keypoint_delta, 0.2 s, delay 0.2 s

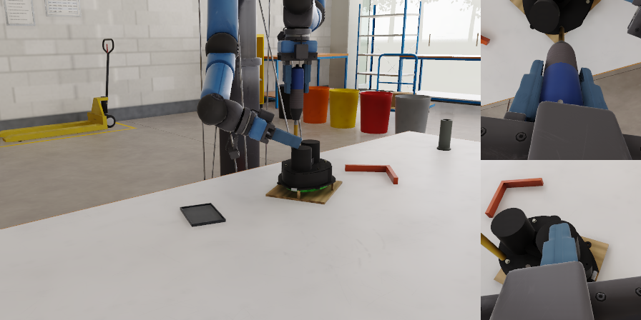R 135 248 1122, 92 39 8, 8 0 -100, 0. L 147 125 1219, 0 100 1, -99 0 -16, 39. Base. Camera 389, 0 25 97, 100 1 0

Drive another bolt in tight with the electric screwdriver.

R501502500498502500498502500 L500513502538500506462500493 B500500500
